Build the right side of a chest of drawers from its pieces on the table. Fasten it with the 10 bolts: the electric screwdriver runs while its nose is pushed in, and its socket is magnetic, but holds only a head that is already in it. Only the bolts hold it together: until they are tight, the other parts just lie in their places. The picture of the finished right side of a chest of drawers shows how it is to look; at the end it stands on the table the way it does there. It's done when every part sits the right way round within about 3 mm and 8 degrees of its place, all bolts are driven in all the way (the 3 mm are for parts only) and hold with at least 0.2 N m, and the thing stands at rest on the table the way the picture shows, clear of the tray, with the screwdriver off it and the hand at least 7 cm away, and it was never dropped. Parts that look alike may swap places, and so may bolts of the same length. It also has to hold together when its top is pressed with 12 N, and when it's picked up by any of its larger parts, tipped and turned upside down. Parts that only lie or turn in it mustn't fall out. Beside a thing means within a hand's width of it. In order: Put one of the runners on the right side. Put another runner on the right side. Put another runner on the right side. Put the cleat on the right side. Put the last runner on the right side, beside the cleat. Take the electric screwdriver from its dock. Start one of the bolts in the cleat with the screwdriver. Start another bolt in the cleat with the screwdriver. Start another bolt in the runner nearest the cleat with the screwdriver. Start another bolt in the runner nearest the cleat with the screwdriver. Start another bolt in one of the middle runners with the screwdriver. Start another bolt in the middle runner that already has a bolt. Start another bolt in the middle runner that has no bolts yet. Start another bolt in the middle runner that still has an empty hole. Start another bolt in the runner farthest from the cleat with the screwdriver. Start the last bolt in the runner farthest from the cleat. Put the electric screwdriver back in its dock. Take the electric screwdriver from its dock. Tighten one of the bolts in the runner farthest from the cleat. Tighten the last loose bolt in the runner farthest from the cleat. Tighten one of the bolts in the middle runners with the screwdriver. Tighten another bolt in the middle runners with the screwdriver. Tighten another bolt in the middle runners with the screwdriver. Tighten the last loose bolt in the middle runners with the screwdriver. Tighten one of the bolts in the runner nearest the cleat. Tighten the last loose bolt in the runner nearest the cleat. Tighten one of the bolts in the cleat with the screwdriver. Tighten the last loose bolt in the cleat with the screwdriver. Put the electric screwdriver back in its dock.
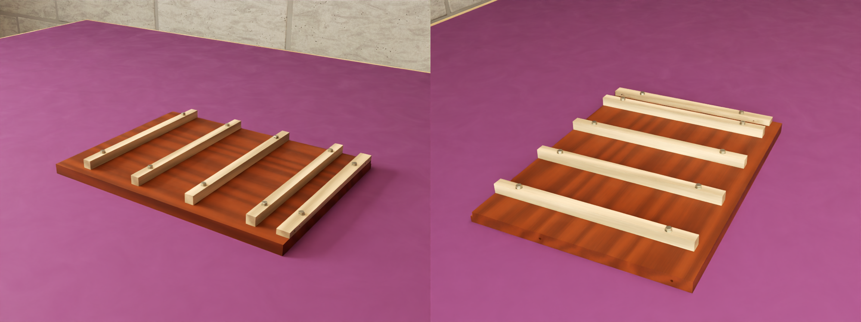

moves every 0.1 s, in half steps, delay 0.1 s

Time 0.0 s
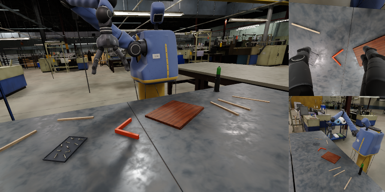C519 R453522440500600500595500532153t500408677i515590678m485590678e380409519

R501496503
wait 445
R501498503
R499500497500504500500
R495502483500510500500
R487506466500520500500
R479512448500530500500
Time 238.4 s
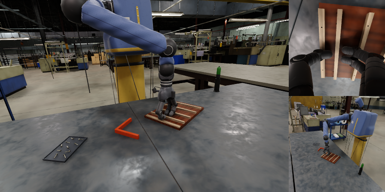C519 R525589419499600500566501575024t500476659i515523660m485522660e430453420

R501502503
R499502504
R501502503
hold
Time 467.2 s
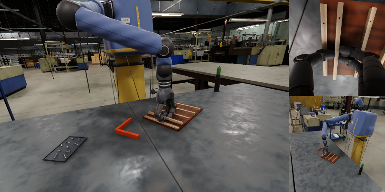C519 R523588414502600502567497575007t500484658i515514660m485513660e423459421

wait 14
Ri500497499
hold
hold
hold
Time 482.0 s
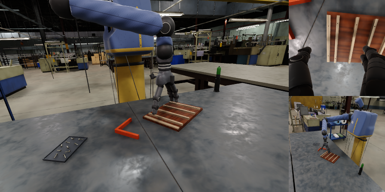C519 R523568414501600502566497575153t500409677i515590678m485590678e420448418

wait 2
R502496505t500504500i500496500m500496500e503494499
R507490509t500512500i500488500m500488500e508484496
R514482516t500512500i500488500m500488500e514472497
R530478530501504498500t500510500i500489500m500489500e525468496
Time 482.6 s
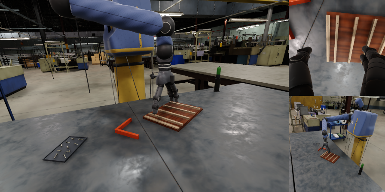C519 R524567415502600502566497575143t500416677i515582679m485582679e422445417

R547474547502508494500t500508500i500489500m500489500
R558474563503514491500t500506500i500489500m500489500
R562470569507522486500t500506500i500489500m500489500
R560474569511526483500t500506500i500489500m500489500e492526504
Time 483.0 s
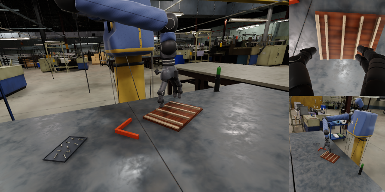C519 R534562425507600503571493570120t500426677i515568678m485568678e426444418

R554476562512530479500t500507500i500489500m500489500
R552478557514530479500t500508500i500489500m500489500
R547482553516530480500t500509500i500489500m500489500e466558511
R546484551516530480500t500509500i500489500m500488500
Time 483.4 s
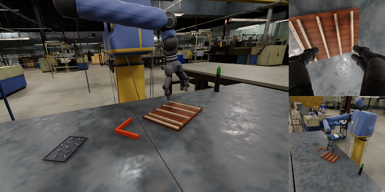C519 R546557437521597509582477552098t500435677i515555678m485555678e422452419

R545488552516530480500t500509500i500490500m500490500
R547490553518530479500t500509500i500495500m500495500
R549490554518528479500t500509500i500497500m500497500
R545490552520528480500t500509500
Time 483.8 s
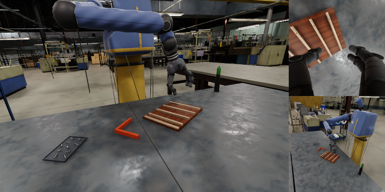C519 R554555447535593513587463532078t500445677i515545678m485545678e419460421

R545492552522528480500t500500499i500497499m500497499
R544492554524528481500t500502499i500495499m500495499
R544494554523526483500t500502499
R544494554523524483500e484560526
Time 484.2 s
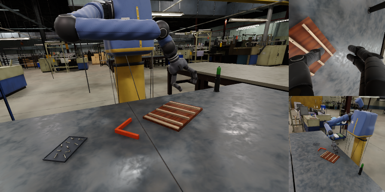C519 R564553457550585518585449507070t500450677i515542678m485542678e415473425

R546494555523524483500t500504500
R546492555526524482500i500503501m500503501
R545494557528524482500
R546494555528522482500
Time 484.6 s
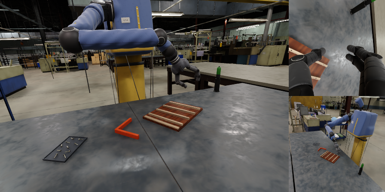C519 R574552468562575523578440483064t500454676i515540678m485540678e413485431

R548498556530522483500m500502500e493572542
R547500553530520483500
R544500554529520485500
R544500554531518486500
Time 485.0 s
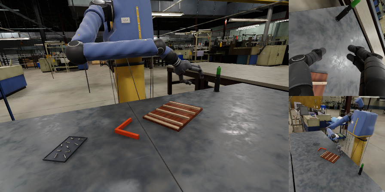C519 R585551481575561527566439456066t500455676i515543678m485543678e413504442

R544500554531518484500
R545504552531516484500
R546504551533516484500e505570562
R548506549533514484500
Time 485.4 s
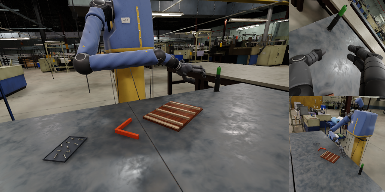C519 R594551491583547530553446435066t500455676i515543678m485544678e415518454

R547506551533514484500
R549506552534512487500
R550506554534512487500e523562572
R550506554534510487500
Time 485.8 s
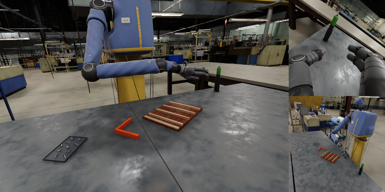C519 R604552502590531532543460419066t500455676i515543678m485544678e419532468

R552506557535508485500
R552504555537508486500
R554504556536506488500e539548580
R560506562534504487500
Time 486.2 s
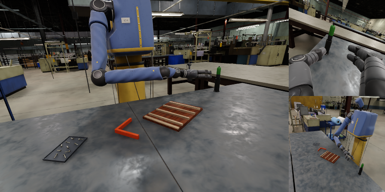C519 R614553511593516532535477409066t500455676i515543678m485544678e424541480

R569506563532504488500e561538579
R576512566527502491500
R579516563519502494500
R576518553510502497500e575506551
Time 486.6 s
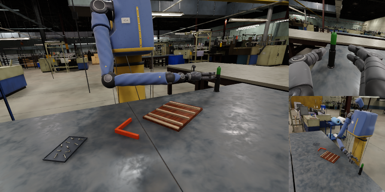C519 R628554524594501533533496406066t500455676i515543678m485544678e437548496

R570518542
R560514528500500500500
R549510522
R541506517
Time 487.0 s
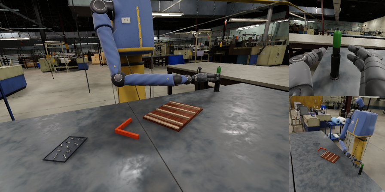C519 R644558533595498533533500405066t500455676i515543678m485544678e454548506

R535504515e536492507
R526502511
R514498507
R505498504
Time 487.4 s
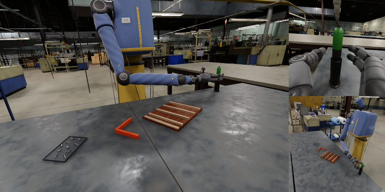C519 R650559536595498533533500405066t500455676i515543678m485544678e460547508

hold
hold
hold
hold
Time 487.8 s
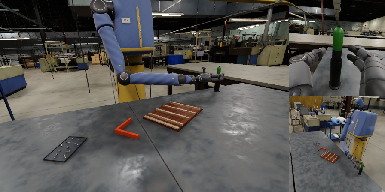C519 R651559536595498532532500405066t500455676i515543678m485544678e460547508

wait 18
R501500503
R503500503
Rt500505501i500494500m500495500
hold
Rt500505500m500495500
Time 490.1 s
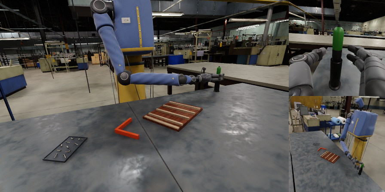C519 R651559536595498532532500405059t500459677i515539679m485541678e460547508

Rt500506500i500494500m500495500
Rt500506500i500494500m500495500
Rt500505500i500494500m500495500
Rt500506500i500494500m500494500
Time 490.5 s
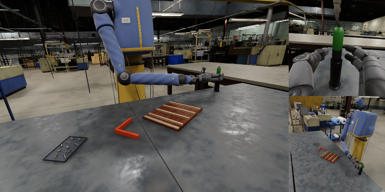C519 R651559536595498532532500405046t500465677i515533678m485535678e460547508

Rt500506500i500494500m500494500
Rt500506500i500494500m500494500
Rt500506500i500494500m500494500
Rt500506500i500494500m500494500
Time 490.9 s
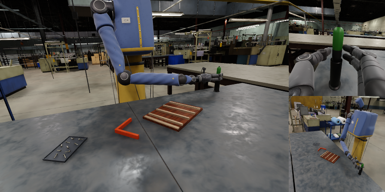C519 R651559536595498532532500405032t500472677i515526679m485528678e460547508

Rt500506500i500494500m500494500
Rt500506500i500499500m500494500
Rt500500499m500494499
Rt500509497i500491497m500494498
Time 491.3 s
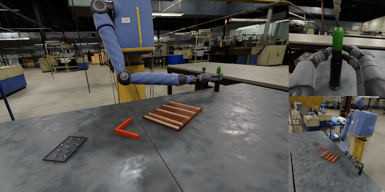C519 R651559536595498532532500405026t500476678i515524679m485524679e460547508

Rt500518492i500483494m500487495
Rt500528488i500477491m500480492
hold
R499498502
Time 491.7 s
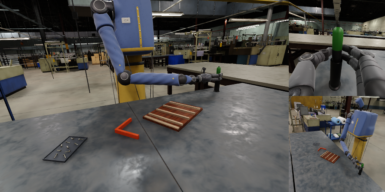C519 R651559536595498532532500405023t500477676i515522678m485522678e460547508

hold
hold
hold
hold
hold
hold
hold
hold
hold
hold
hold
hold
hold
hold
hold
hold
hold
hold
hold
hold
hold
hold
hold
hold
hold
hold
Ri500479493
hold
hold
hold
hold
hold
hold
hold
hold
hold
hold
hold
hold
hold
hold
hold
hold
hold
hold
hold
hold
hold
hold
hold
hold
hold
hold
hold
Rm500480492
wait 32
R499492502
R497480501
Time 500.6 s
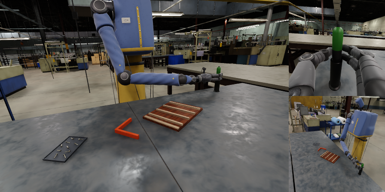C519 R651559536595498532532500405023t500477676i515522678m485522678e460547508

R499460502
R501438503e499494485
R501416503
R499400502e501490479
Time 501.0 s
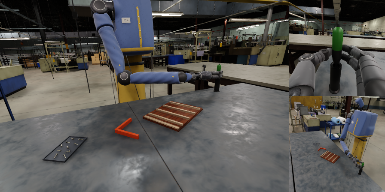C519 R651552536595498532532500405023t500477676i515522678m485522677e460547507

R497398503
R497408503e505490481
R488424498
R472436488
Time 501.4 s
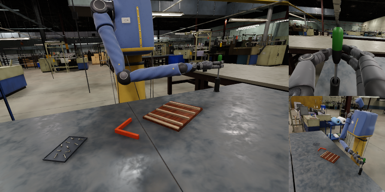C519 R651533536595499532532500405022t500477676i515522678m485522677e460545503

R448454475498500499500e457498465
R424472462496500501500
R408486454495500502500e416500450
R403494450492498504500
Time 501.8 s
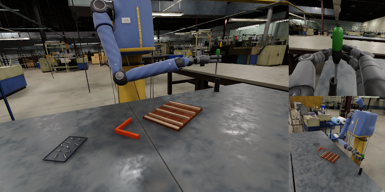C519 R641523531595500532532498405022t500477676i515522678m485522677e452545496

R403496452488498504500
R404498453485498505500e409480441
R404500455483498507500i500480493m500481493
R403500450480496510500
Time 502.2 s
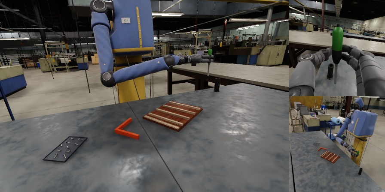C519 R618523519595507532532491406022t500477676i515522678m485522677e428542483

R401502449477496511500e412456426
R403504450474494512500
R407506451474494514500
R409504452474492514500
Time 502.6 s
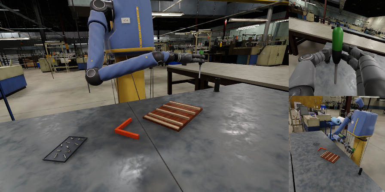C519 R597524509593519532536478409022t500477676i515522678m485522677e410533469

R407506451474492514500e422432433
R410506450474492514500
R411508446474490514500
R413514447474490514500
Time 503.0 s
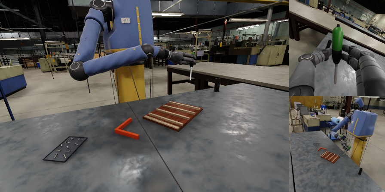C519 R578525498589534531542465416022t500477676i515522678m485522677e394520457

R413516447475490516500
R410518450475488516500e430426458
R408518450476486515500
R407520451476486515500
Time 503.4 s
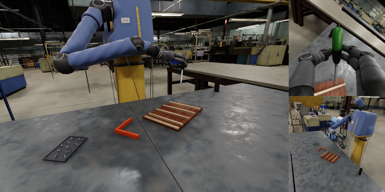C519 R561528488584546530550457425022t500477676i515522678m485522677e383509451

R405520451476486515500e430430475
R408518450477486515500
R410518450477486515500
R408518450477486517500
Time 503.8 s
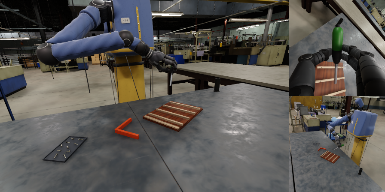C519 R539534476575560528562450440022t500477676i515522678m485522677e365493446

R410518450479484518500
R408520450479484518500e448436492
R410520448479484516500
R410520448479482516500
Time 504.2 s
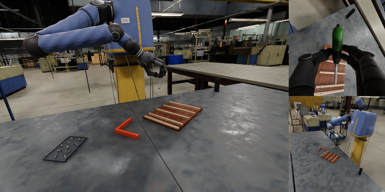C519 R519538465565572525573449455022t500477676i515521678m485522677e354481445

R408520448481482517500
R408516450481482518500
R407516451482482519500e461446501
R410516448482480519500
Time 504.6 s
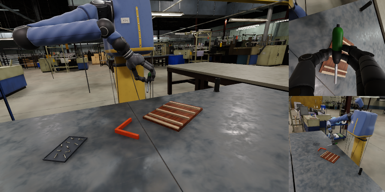C519 R500543454554581522583452472022t500477676i515521678m485522677e345472445

R413516447483480517500
R414514450483480517500
R411514453483480517500
R406514453484480520500
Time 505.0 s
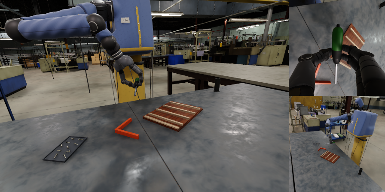C519 R483546444543588519590458487022t500477676i515521678m485522677e340466446

R404516453486480521500e475464506
R409514452487480519500
R411514451487480519500
R410518455487478519500e481454500
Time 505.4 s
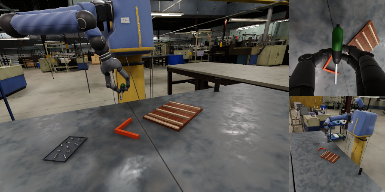C519 R461550433529595514595470507022t500477676i515521678m485522677e333458449

R408520454487478519500e482446498
R405518451489480519500e486442497
R409518452491480520500e490454498
R412516449491482518500e491452497
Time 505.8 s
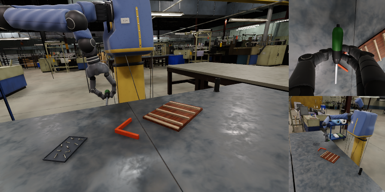C519 R441555422515598509596484523022t500477676i515521678m485522677e329446449

R413520452492484516500e489464502
R411518451493486514500
R410520455494488511500
R414524456497490509500
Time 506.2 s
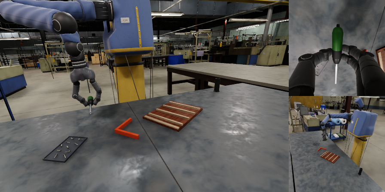C519 R422560411504600506594494535022t500477676i515521678m485522677e325441451

R421522459497492508500
R435518464498496506500e485496512
R444516471497498503500
R457514478
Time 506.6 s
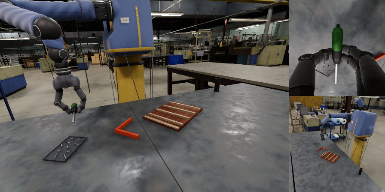C519 R406566402500600505592498539022t500477676i515521678m485522677e322441454

R468512484
R482508491499500502500
R491504497
hold
